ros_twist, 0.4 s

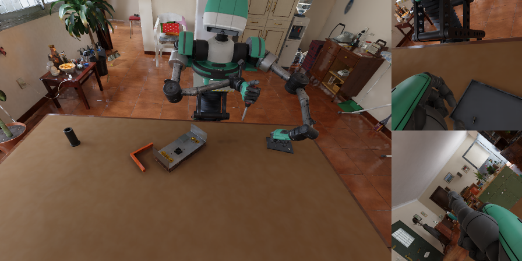R 478 165 1130, 55 83 9, 82 -56 13, 0, tips 65 95 80, 21 36 68, 5 32 57, -11 29 52, -27 35 66. L 459 346 808, -11 12 -99, 74 68 0, 11, tips 17 -29 106, 18 -66 108, 6 -44 75, -10 -40 66, -22 -39 59. Base. Camera 1157 -175 1515, -74 5 -68, 1 100 7

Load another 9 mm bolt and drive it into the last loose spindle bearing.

right_twist: {linear: {x: 0.000, y: 0.000, z: 0.000}, angular: {x: 0.00, y: 0.00, z: 0.00}}
right_gripper: {position: 0.000}
right_thumb: {thumb_x: 0.000, thumb_y: 0.000, thumb_z: 0.000}
right_index: {index_x: 0.000, index_y: 0.000, index_z: 0.000}
right_middle: {middle_x: 0.000, middle_y: 0.000, middle_z: 0.000}
right_ring: {ring_x: 0.000, ring_y: 0.000, ring_z: 0.000}
right_little: {little_x: 0.000, little_y: 0.000, little_z: 0.000}
left_twist: {linear: {x: 0.010, y: 0.003, z: -0.001}, angular: {x: 0.16, y: 0.08, z: 0.59}}
left_gripper: {position: 0.001}
left_thumb: {thumb_x: 0.001, thumb_y: -0.012, thumb_z: -0.008}
left_index: {index_x: 0.004, index_y: 0.024, index_z: -0.012}
left_middle: {middle_x: 0.000, middle_y: 0.000, middle_z: -0.004}
left_ring: {ring_x: 0.000, ring_y: 0.000, ring_z: -0.007}
left_little: {little_x: 0.002, little_y: 0.000, little_z: -0.005}
cmd_vel: {linear: {x: 0.000, y: 0.000}, angular: {z: 0.000}}
